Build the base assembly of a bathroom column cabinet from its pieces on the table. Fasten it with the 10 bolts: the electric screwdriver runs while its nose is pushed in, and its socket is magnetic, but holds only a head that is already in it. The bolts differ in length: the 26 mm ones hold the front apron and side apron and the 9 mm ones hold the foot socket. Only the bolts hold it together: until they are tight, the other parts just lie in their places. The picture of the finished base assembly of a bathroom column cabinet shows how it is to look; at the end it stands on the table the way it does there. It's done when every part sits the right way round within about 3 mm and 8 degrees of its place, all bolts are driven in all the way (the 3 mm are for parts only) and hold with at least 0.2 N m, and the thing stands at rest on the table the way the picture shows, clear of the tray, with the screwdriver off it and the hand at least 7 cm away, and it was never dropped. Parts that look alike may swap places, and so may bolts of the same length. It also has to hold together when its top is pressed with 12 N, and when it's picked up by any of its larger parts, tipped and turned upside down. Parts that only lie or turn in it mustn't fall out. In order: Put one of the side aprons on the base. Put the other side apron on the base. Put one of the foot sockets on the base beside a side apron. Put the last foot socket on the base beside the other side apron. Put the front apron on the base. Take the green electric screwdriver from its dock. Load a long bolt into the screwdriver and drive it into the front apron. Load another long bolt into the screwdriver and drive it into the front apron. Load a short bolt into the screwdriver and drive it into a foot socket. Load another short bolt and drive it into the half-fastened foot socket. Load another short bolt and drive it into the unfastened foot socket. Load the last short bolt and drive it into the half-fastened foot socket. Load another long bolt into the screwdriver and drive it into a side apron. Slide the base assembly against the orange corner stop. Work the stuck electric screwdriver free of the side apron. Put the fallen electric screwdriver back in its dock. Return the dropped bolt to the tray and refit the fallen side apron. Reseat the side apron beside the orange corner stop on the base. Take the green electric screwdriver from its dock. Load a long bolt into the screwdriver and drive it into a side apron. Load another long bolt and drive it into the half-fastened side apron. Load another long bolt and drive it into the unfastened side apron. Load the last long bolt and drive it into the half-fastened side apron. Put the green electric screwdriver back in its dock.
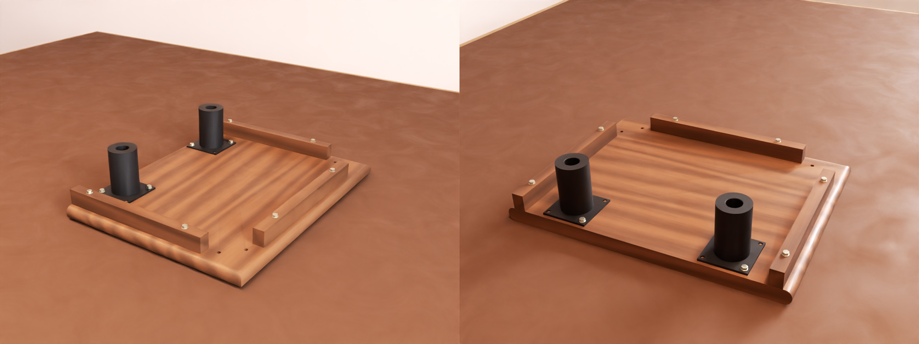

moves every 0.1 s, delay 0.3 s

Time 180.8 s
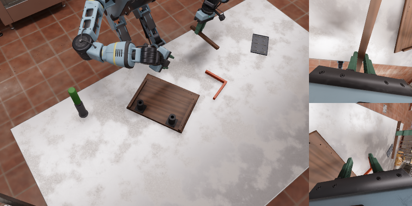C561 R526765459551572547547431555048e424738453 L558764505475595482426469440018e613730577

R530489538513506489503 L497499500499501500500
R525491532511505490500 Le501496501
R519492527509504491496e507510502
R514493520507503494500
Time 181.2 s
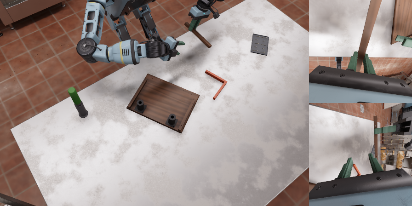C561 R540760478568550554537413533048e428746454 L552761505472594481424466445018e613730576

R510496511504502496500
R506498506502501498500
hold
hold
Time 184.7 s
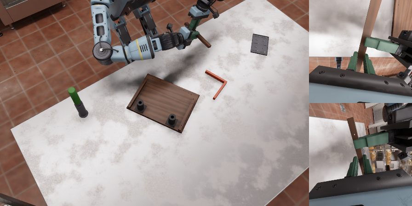C561 R560760497576535555528406520013e442751456 L552761505471594480424465445018e613729576

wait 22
L501499500500500500522
hold
hold
hold
L500498501
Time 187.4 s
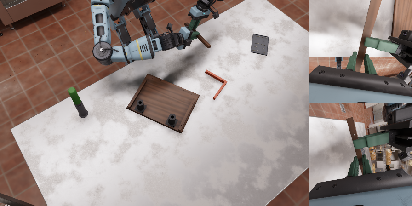C561 R560761496576535555528406520012e442751456 L553761505471594480424465445037e613729576

L501494501
L504486503
L508478506500499500500
R498499499 L516477513502495499500
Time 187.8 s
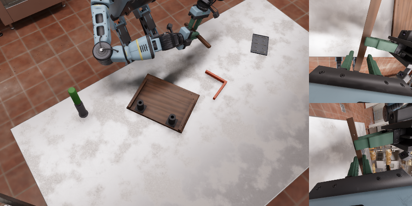C561 R560761496576535555528406520012e442751456 L553760506471594480424465445040e613729576

R494498496499500501500 L528484521505489497500
R490501488496498504500 L537493527507484495500
R487507478492496507500 L541502529508481494500e509491533
R483514469487494511500 L542508529509479494500
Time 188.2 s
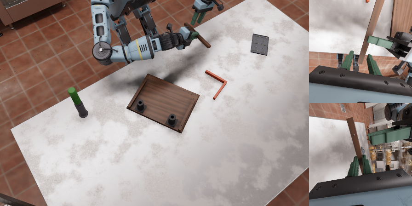C561 R558760495576535555529406520012e441751456 L560751511475595481428469438040e615724582

R477520462483492515500 L542509529509479494500
R474523457481491517500 L540510528509480494500
R475523455480491517500 L537508525508482494500
R476522455480491518500 L531507522507485495500
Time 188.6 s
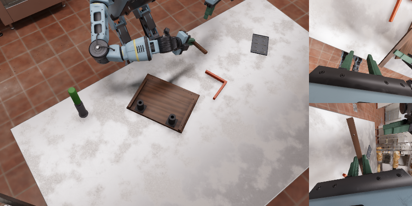C561 R551766483564556552540418540012e439744454 L579754524488599488449484415040e619722597

R475522456480491518500 L524505518506488496500
R475521456480492517500 L517504513504491497500e500496510
R475520455480492517500 L510503508503495498500
R476518456481491517500 L505501504502497499500
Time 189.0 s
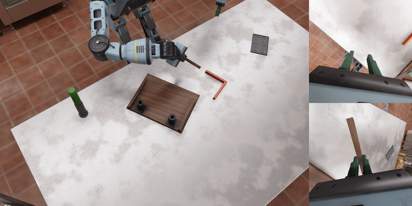C561 R540776463539584539550446567012e442735452 L593757534497600497470496405040e620722606

R479516458482492516500
R483513464484493513500
R487510471487495510500
R490507480491496508500
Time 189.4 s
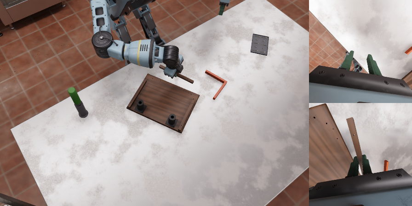C561 R529784443513598516549480585012e447730452 L596758537499600500476500403040e620721608

R493504488494497505500
R497502494496499502500
hold
hold
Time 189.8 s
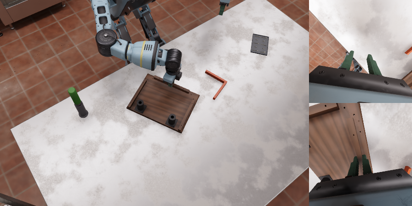C561 R524787434500600502545498589012e449728452 L596757537499600500476500403040e620721608

R500500500
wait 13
R501501501
R502504504
R503508508500499500500
R504511511
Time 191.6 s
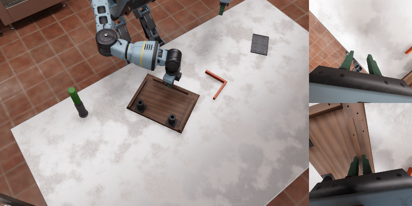C561 R524787433500600500545500589012e449728452 L596757537499600500476500403040e620721608

R505511511
R504508508
R503505505e503498501
hold
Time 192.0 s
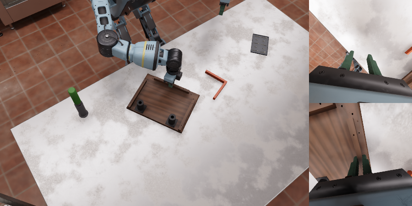C561 R526791438500600500544500590012e450730453 L596757537499600500476500403040e620721608

hold
hold
L500500500
hold
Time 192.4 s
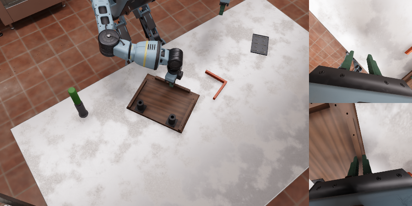C561 R527793439500600500544500590012e451730453 L596758537499600500476500403040e620721608

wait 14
R500502500
R500504501
R500504501
R500503500
R500504500500500500500
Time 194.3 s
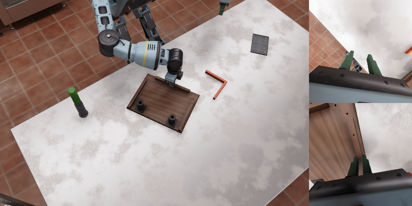C561 R527793439500600501544500590012e451730453 L596758537499600500476500403040e620721608

R500504500
hold
hold
hold
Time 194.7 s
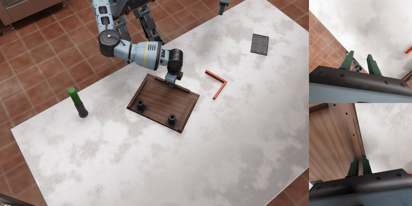C561 R527794439499600500544500590012e452730453 L596758537499600500476500403040e620721608

hold
hold
hold
Re499512500
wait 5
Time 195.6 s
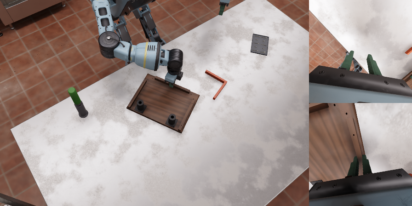C561 R527794439499600500544500590012e451733453 L596757537499600500476500403040e620721608

hold
hold
hold
hold
hold
hold
R501505500
R502504500
hold
R502504500
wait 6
Re501508501
hold
hold
hold
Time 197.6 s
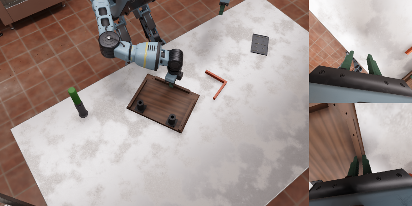C561 R527794439499600500544500590012e452734453 L595757537499600500476500403040e620721608

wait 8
R502504500500500500514
R502503500500500500512
R501500500500500500506
R500494501
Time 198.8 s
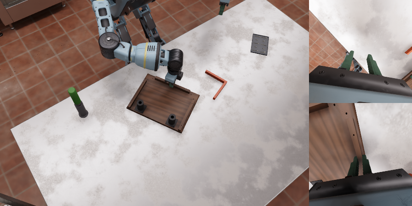C561 R527794439499600500544500590015e452734453 L595757537499600500476500403040e620721608

R500489501500500499513
R500482500
R500475499500500500505
R500474499
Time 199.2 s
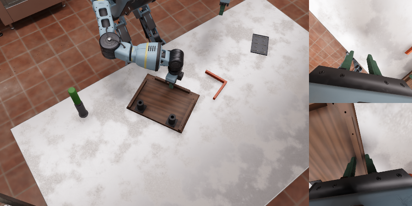C561 R527793439499600500544500590035e452734453 L596757537499600500476500403040e620721608

R501478500
R501484500
R500491500
hold
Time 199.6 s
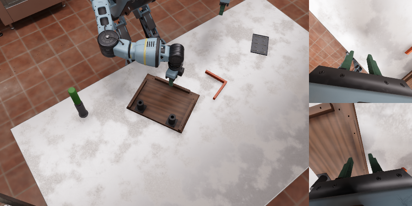C561 R527783439500600500544500590046e451729453 L596757537499600500476500403040e620721608

R500499500
hold
hold
hold
